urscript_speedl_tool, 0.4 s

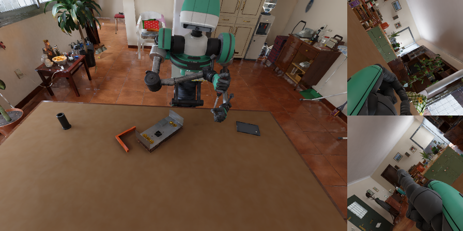R 336 395 681, 83 -9 -55, -56 -13 -82, 0, tips 65 95 80, 21 36 68, 5 32 57, -11 29 52, -27 35 66. L 276 614 708, -92 -26 -31, -32 3 95, 0, tips 17 -39 106, 19 -51 108, 7 -43 70, -10 -41 62, -21 -39 57. Base. Camera 1515, 5 68 74, 100 -7 0

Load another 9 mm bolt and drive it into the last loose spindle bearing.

speedl(in_tool([-0.034, -0.006, -0.004, 0.00, 0.00, 0.00]), a=5) # right
rq_move(255) # right
set_thumb([0.000, 0.000, 0.000]) # right
set_index([0.000, 0.000, 0.000]) # right
set_middle([0.000, 0.000, 0.000]) # right
set_ring([0.000, 0.000, 0.000]) # right
set_little([0.000, 0.000, 0.000]) # right
speedl(in_tool([0.000, 0.000, 0.000, 0.00, 0.00, 0.00]), a=5) # left
rq_move(255) # left
set_thumb([0.000, 0.000, 0.000]) # left
set_index([0.000, 0.000, 0.000]) # left
set_middle([0.000, 0.000, 0.000]) # left
set_ring([0.000, 0.000, 0.000]) # left
set_little([0.000, 0.000, 0.000]) # left
set_base([0.000, 0.000, 0.000])
